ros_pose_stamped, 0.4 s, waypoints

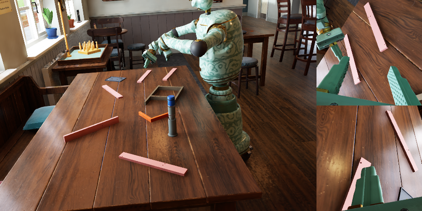R 561 -135 106, 40 73 -55, 69 16 71, 0. L 421 94 235, -3 -79 -61, -39 57 -72, 62. Base. Camera 568 2024 683, -4 -92 -39, -100 7 -6
right_pose: {position: {x: 0.5615, y: -0.1355, z: 0.1062}, orientation: {x: -0.444, y: -0.761, z: -0.473, w: 0.014}}
right_gripper: {position: 0.0000}
left_pose: {position: {x: 0.4211, y: 0.0945, z: 0.2349}, orientation: {x: 0.174, y: -0.881, z: 0.429, w: 0.103}}
left_gripper: {position: 0.0620}
base: {forward: 0.0000, left: 0.0000, turn_left: 0.000}

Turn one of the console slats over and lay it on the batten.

right_pose: {position: {x: 0.5650, y: -0.1490, z: 0.1017}, orientation: {x: -0.516, y: -0.726, z: -0.449, w: 0.072}}
right_gripper: {position: 0.0335}
left_pose: {position: {x: 0.4211, y: 0.0945, z: 0.2349}, orientation: {x: 0.170, y: -0.884, z: 0.425, w: 0.098}}
base: {forward: 0.0002, left: 0.0001, turn_left: 0.000}
